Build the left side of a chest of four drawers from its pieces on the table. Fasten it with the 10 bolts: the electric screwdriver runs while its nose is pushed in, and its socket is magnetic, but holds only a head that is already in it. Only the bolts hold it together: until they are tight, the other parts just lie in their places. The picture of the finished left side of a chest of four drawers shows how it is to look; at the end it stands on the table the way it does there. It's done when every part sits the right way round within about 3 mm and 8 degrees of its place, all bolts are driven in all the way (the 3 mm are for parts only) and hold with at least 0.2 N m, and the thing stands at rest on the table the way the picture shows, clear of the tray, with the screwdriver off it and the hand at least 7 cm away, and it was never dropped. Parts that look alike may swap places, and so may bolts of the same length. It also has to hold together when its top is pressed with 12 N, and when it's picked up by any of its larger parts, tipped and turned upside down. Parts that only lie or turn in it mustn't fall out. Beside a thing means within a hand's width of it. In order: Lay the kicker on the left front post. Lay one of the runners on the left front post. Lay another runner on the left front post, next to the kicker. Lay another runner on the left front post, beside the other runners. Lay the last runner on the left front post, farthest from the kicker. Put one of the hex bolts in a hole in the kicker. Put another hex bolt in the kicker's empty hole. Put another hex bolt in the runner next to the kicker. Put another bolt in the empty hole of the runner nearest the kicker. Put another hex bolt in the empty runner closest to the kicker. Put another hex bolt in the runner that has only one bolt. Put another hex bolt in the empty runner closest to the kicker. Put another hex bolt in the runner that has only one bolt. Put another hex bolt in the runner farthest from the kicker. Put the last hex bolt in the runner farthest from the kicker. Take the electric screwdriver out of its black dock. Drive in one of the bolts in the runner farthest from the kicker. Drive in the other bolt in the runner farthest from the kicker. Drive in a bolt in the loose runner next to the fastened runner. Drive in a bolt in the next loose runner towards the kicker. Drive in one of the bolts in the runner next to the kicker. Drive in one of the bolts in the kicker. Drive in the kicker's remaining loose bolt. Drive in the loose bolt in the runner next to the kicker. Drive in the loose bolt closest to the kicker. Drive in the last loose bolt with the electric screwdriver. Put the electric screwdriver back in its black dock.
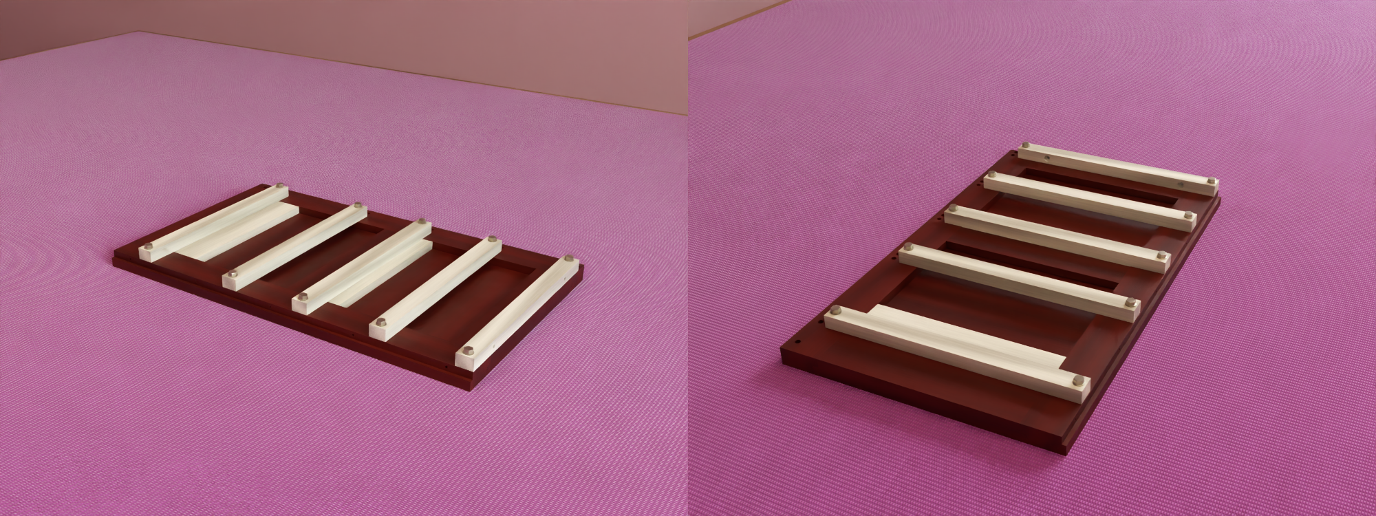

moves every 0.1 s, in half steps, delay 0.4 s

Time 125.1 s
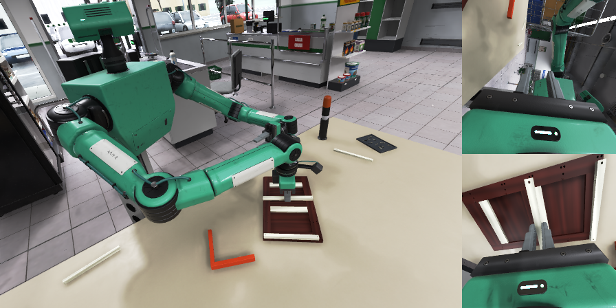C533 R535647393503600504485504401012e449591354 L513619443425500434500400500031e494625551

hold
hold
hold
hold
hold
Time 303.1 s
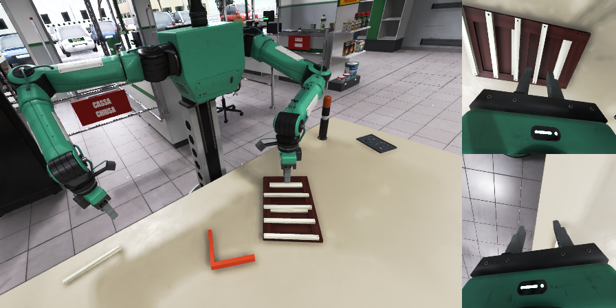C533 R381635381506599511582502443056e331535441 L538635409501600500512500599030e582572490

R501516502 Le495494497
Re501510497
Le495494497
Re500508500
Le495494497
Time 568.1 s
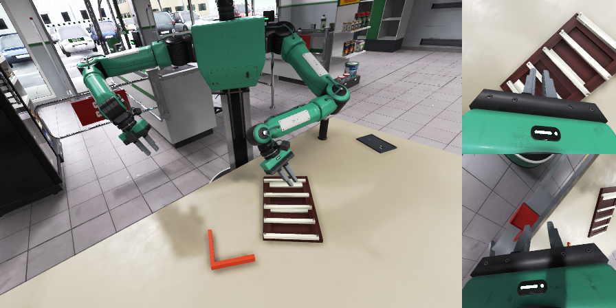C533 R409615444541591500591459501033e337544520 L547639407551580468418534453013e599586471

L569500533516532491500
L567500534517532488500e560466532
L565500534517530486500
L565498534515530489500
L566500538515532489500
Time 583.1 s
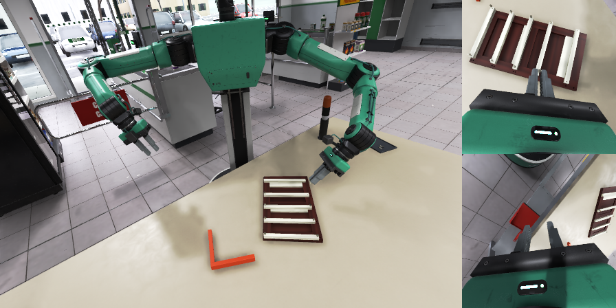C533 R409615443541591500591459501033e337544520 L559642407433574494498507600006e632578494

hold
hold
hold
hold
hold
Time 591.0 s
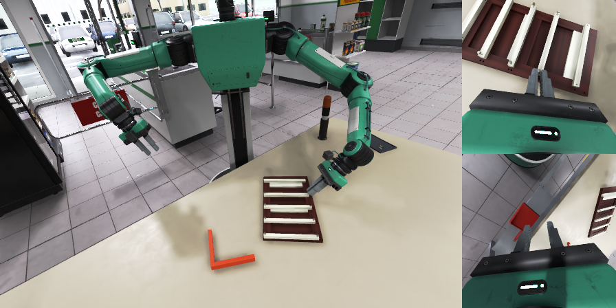C533 R409615444541591500591459501033e337544520 L558653406430572495496503600006e627585492

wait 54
L501498502500500500507
hold
hold
hold
L501490502503498501500
L501468502506496500500
L508450506514494498500
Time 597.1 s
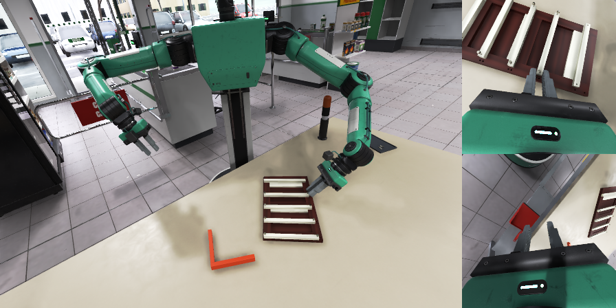C533 R409615444541591500591459501033e337544520 L558653406430572496496503600013e627585492

L524446518524490495500
L540458529529486493497
L556472539533484492507
L565484547533484492500e529468518
L568490550533484492500
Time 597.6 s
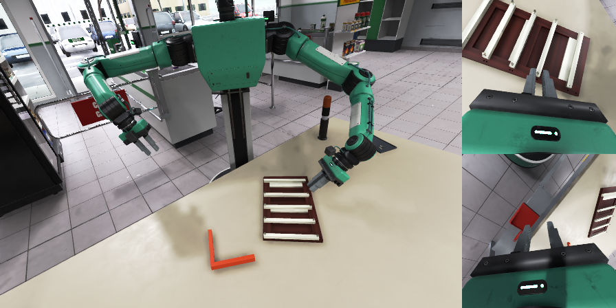C533 R409615443541591500591459501033e337544520 L560645408432573500491492599013e630580492

L568494550533482492500
L569496548532482490500
L567498548532484488500
L567498548531484486500
L568496550531482486500
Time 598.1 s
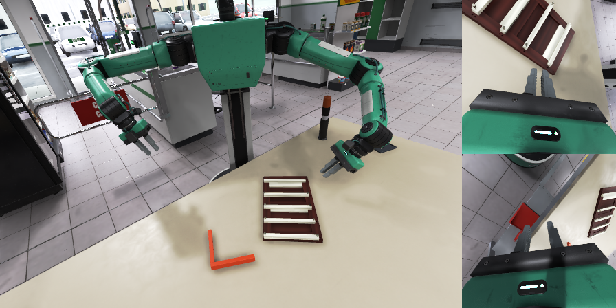C533 R409615444541591500591459501033e337544520 L575641418437577511476467591010e637573497

L567496548531482486500e515476516
L567498548531484484500
L567498546528484483500
L567498548528482483500
L568498550528482483500
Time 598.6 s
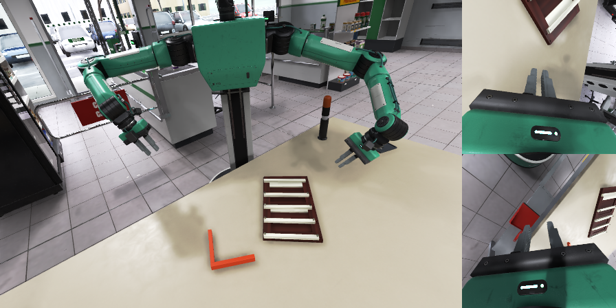C533 R409615444541591500591459501033e337544520 L596640432444579524454446570010e644566505

L565500549528482481500
L567500548527482479500
L565498547527482479500
L565498547525482480500
L567500548525482478500
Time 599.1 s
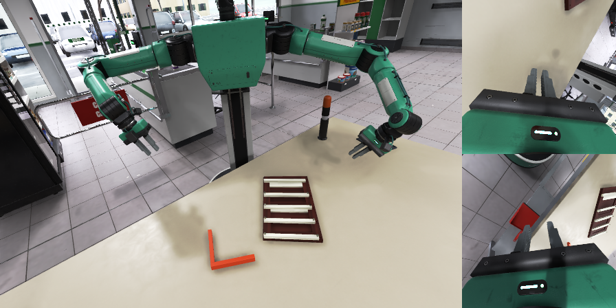C533 R409615444541591500591459501033e337544520 L614640444452580537434439545010e648562511

L568502550526482477500
L565500547525484478500e506488505
L565500547524484476500
L567502546523482474500
L567504548521482475500
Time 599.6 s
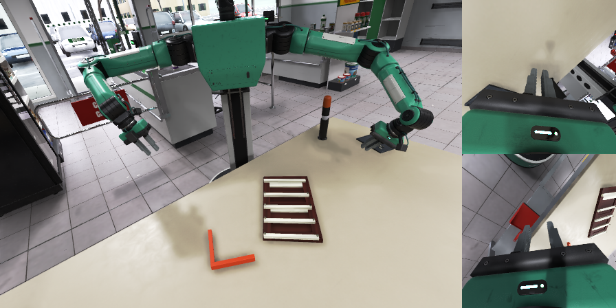C533 R409615444541591500591459501033e337544520 L630641456460579547419446521010e650559515

L567504548521484473500
L565506549521484473500
L565508549520484471500
L565512549518484471500
L557520541516486472500
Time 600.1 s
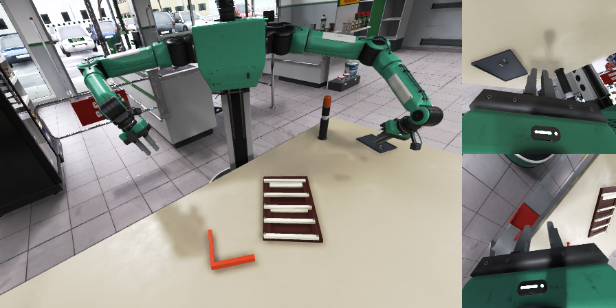C533 R409615443541591500591459501033e337545520 L649641468469576557407464497010e652557518

L538538528516486472500
L517548514514488477500
L504542505507494487500
L501530502e487514477
L498514501499500498500
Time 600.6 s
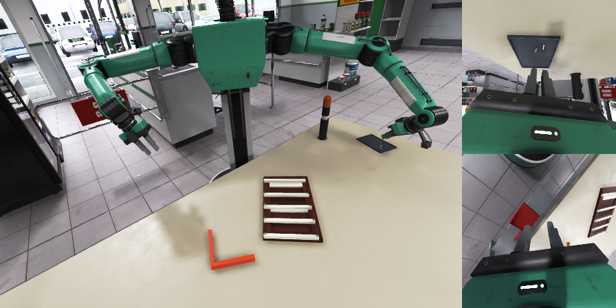C533 R409615444541591500591459501033e337545520 L666647480480571567403495476010e651559518

L498502501
hold
hold
hold
hold
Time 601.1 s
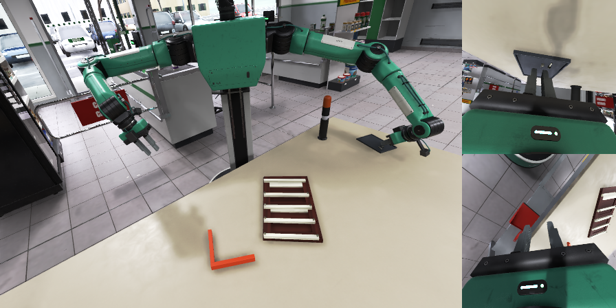C533 R409615444541591500591459501033e337544520 L667654480482570569404501473010e649563514

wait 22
L499498503500502500500
L498500501500506500500
L497502499500508500500
L497504499500506500500
L498506501
L499508503
L499506503
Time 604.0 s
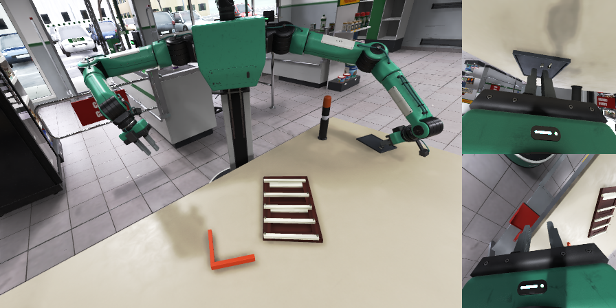C533 R409615444541591500591459501033e337544520 L666655480484570569403501476010e649563514

L499504503
L501504502
L501504502
L499504503
hold
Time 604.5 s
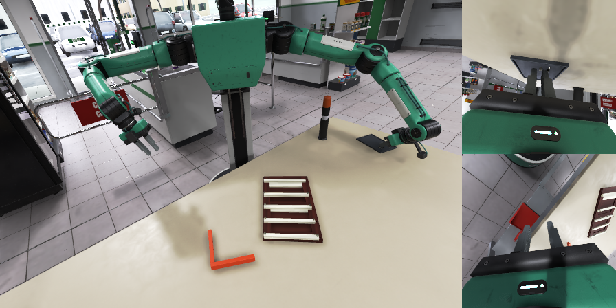C533 R409615444541591500591459501033e337544520 L666657480485570570402501478010e648564513

L499498503
hold
hold
hold
hold
hold
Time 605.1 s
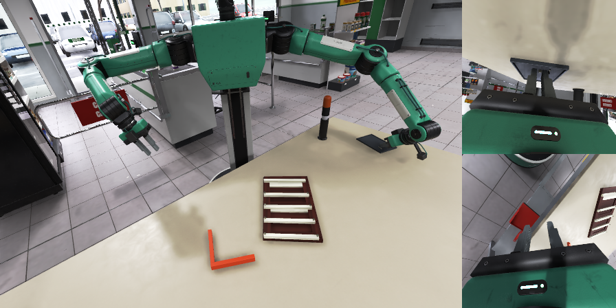C533 R409615444541591500591459501033e337544520 L666658480485570570402501478010e648565513

hold
hold
L498498501
L496498501500500500497
hold
L499498503500500500497
L499498503
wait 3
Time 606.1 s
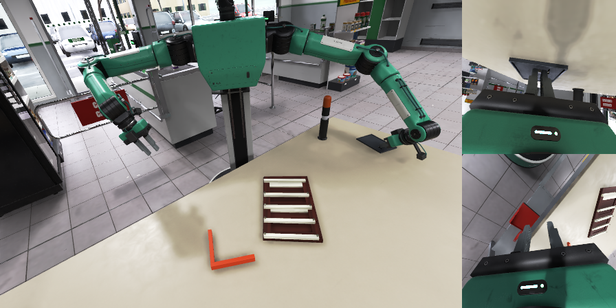C533 R409615444541591500591459501033e337544520 L666658480485570570402501478006e648565513

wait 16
L499486503498500501500
L499462503496500501500
L484446496490502503500
L457444488481504508500
L429454480474506512500
L410468471473506513500
L400478466473506513500
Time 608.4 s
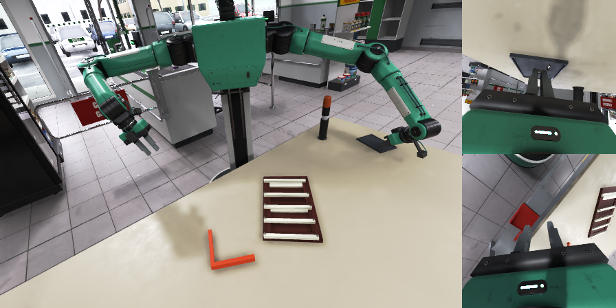C533 R410615443541591500591459501033e337544520 L666653480485571568402500478006e651560517

L395484463473506513500
L393488464470508511500
L393488466470508511500
L391490467469508509500e502492499
L396492467471508509500
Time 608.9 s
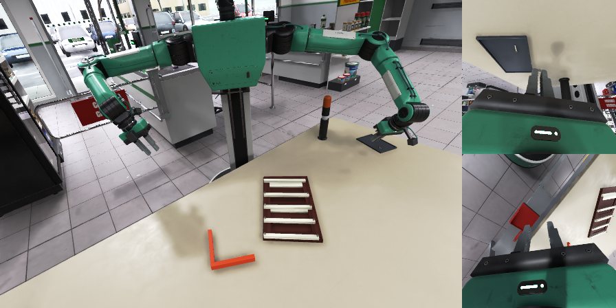C533 R409615444541591500591459501033e337544520 L647644474481583553402487485006e655553526

L397492465471508509500
L395494465471508507500
L393494466468510506500
L395492465468510506500
L393492466470510505500
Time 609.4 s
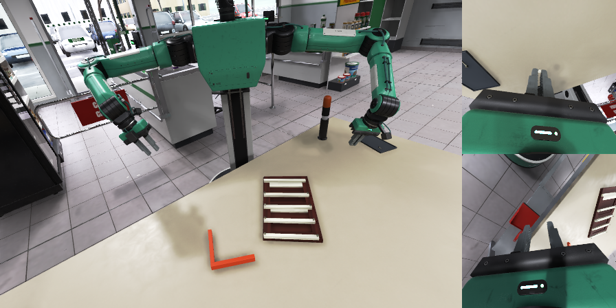C533 R409615444541591500591459501033e337545520 L616641463477593529403476499006e655551528

L396492467470510503500
L396492467470510503500
L394494468470510503500
L394496468469510501500e473530446
L394496468470510499500
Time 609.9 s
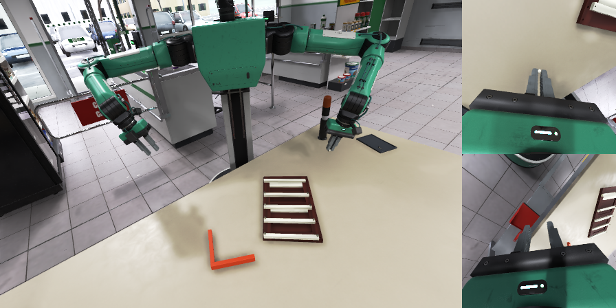C533 R409615444541591500591459501033e337545520 L587640454474596505405473516006e653555521

L394496468470510499500
L396498469470508499500
L398498467468508497500
L398500467467508495500
L400504468469508495500e435552438
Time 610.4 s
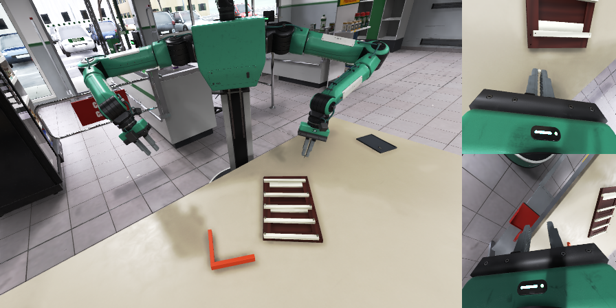C533 R409615444541591500591459501033e337544520 L558639445472594480407480532006e645565507

L401508470471508494500
L418522477474508496500
L452542488477506494500
L480548496484504496500
L498542501
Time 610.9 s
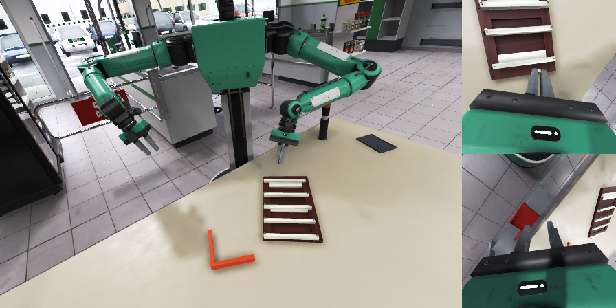C533 R409615444541591500591459501033e337544520 L533639437473587459410492542006e633576494

L503528501497500499500
L503512501
hold
hold
hold
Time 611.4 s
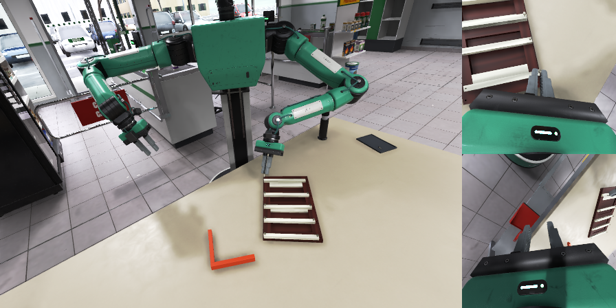C533 R409615444541591500591459501033e337544520 L520649433473580446412502547006e622588491

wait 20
L503500501
L503502501
L503504501e499498496
L501504502
L501504502
L501504502
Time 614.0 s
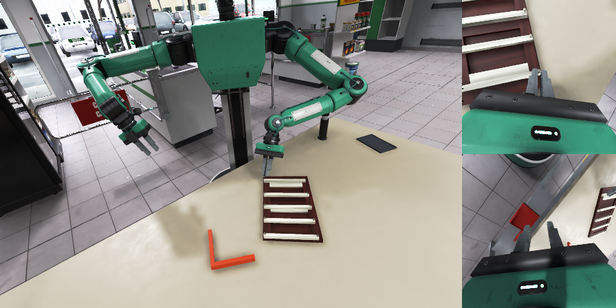C533 R409615444541591500591459501033e337544520 L521650433474580446412503547006e622589491

hold
L503500501
hold
L501500502
L501500502
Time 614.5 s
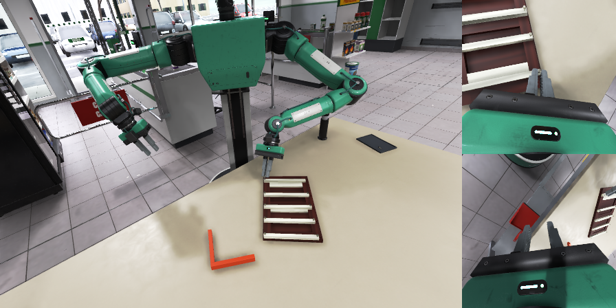C533 R409615444541591500591459501033e337544520 L521652433474580446412503547006e622589491

L501502502
L503504501
hold
hold
hold
L501498502
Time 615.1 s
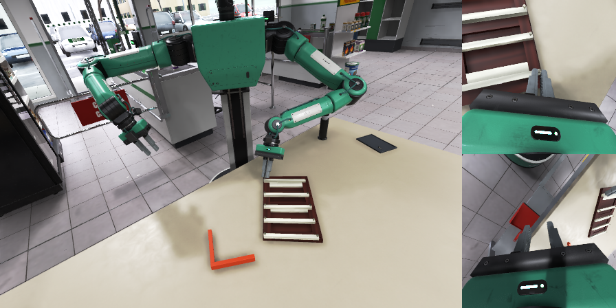C533 R409615444541591500591459501033e337544520 L521653433474580446412503546006e622589491

hold
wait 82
L501498502500500500507
hold
hold
Le499512509
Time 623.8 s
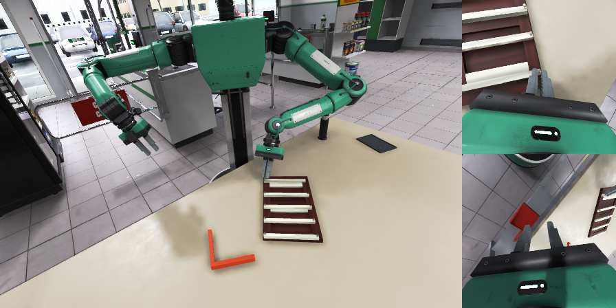C533 R409615444541591500591459501033e337544520 L521653433474580446412503547006e622590491

Le496532526
Le493546540
Le491550545
L501500502498500501500e487552546
Le483552547
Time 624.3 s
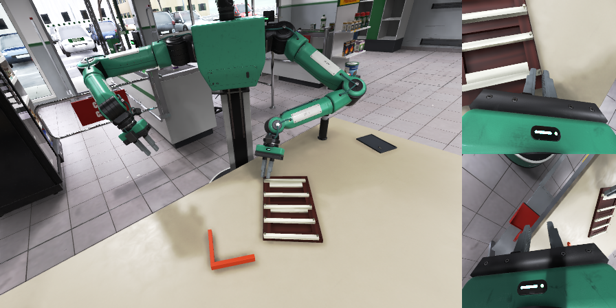C533 R409615443541591500591459501033e337544520 L521653433474580446412503547013e622590492

R503498501 L503500501500500500500
hold
hold
hold
hold
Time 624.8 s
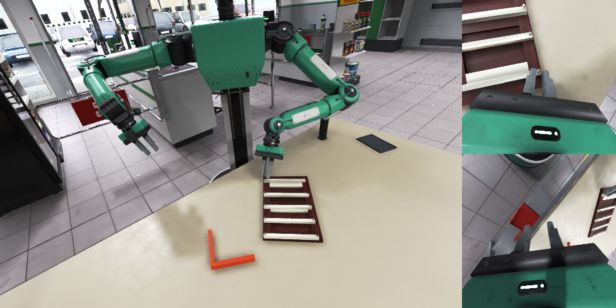C533 R409615444541591500591459501033e337544520 L521653433474580446412503547013e620600500

hold
hold
hold
hold
hold
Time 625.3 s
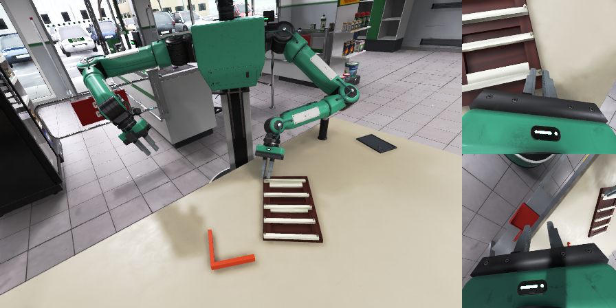C533 R409615444541591500591459501033e337544520 L521653433474580446412503547013e620600500

hold
hold
hold
hold
hold
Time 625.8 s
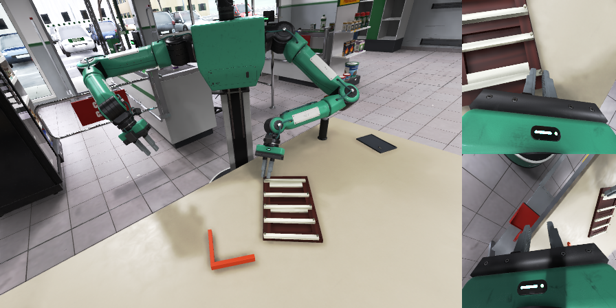C533 R409615444541591500591459501033e337544520 L521653433474580446412503546013e620600500

hold
hold
hold
hold
hold
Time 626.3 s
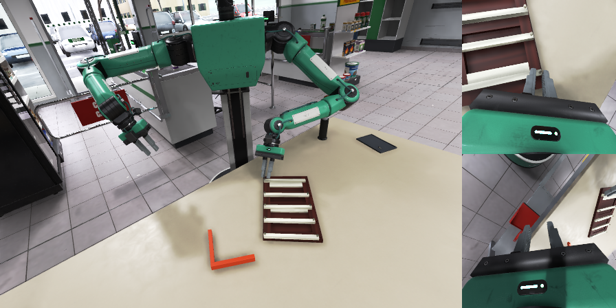C533 R409615444541591500591459501033e337544520 L521653433474580446412503547013e620600500

hold
hold
hold
hold
hold
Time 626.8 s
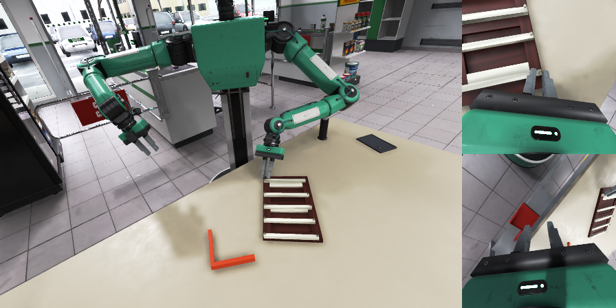C533 R409615444541591500591459501033e337544520 L521653433474580446412503547013e620600500

hold
hold
hold
hold
hold
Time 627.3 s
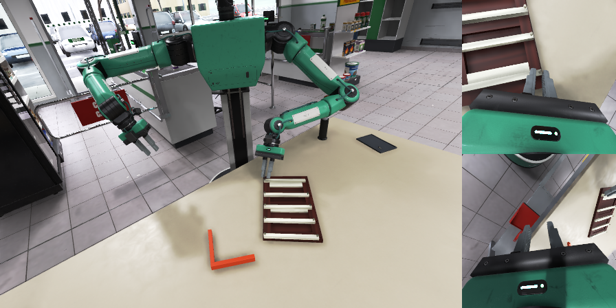C533 R409615444541591500591459501033e337544520 L521653433474580446412503547013e620600500

hold
hold
hold
hold
hold
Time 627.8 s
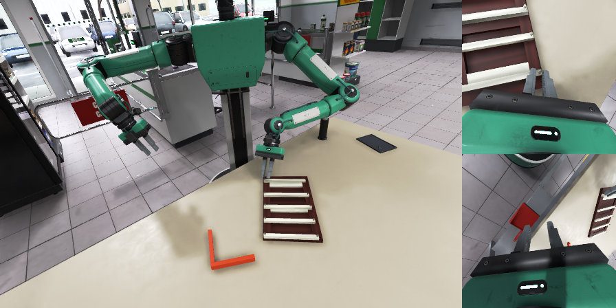C533 R409615444541591500591459501033e337544520 L521653433474580446412503547013e620600500

hold
hold
hold
hold
hold
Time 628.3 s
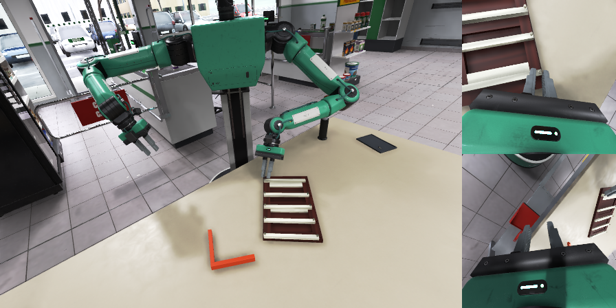C533 R409615444541591500591459501033e337544520 L521653433474580446412503546013e620600500

hold
hold
hold
hold
hold
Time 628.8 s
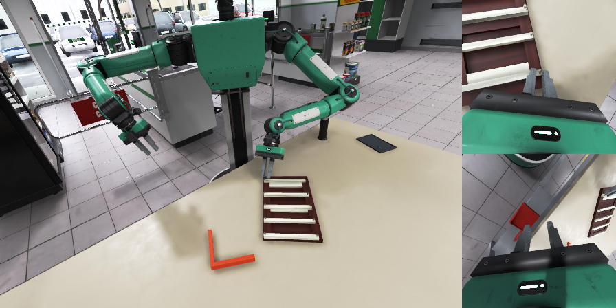C533 R409615444541591500591459501033e337544520 L521653433474580446412503546013e620600500

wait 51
L501498502e502488487
Le507466469
Le509448455
Le506444452
Le504444453
Le500444454
Le496444453
Le492444454
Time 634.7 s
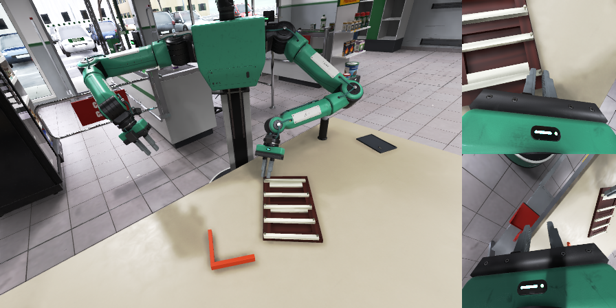C533 R409615443541591500591459501033e337544520 L521652433474580446411503546013e622590492

Le488444455
Le486442456
Le482442455
Le482452464
hold
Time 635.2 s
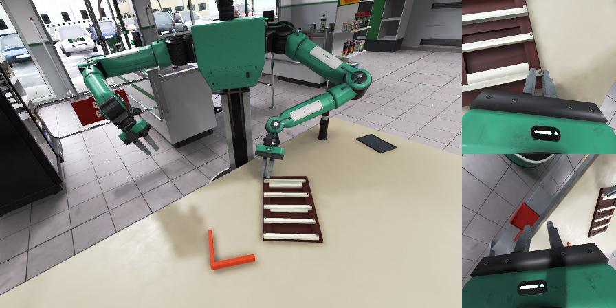C533 R409615444541591500591459501033e337544520 L521652433474580445412503547013e621579482

hold
hold
hold
hold
hold
